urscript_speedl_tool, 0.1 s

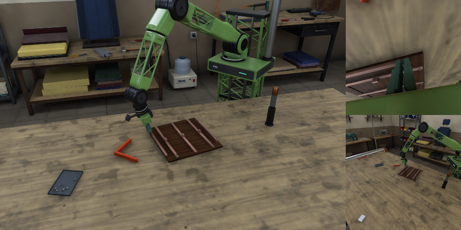R -130 854 1296, 22 97 13, -40 -3 92, 6. Base. Camera 874, 0 50 87, 100 1 0

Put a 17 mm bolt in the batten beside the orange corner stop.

speedl(in_tool([0.003, -0.002, 0.015, -0.12, 0.01, 0.03]), a=5)
rq_move(255)
set_base([0.000, 0.000, 0.00])
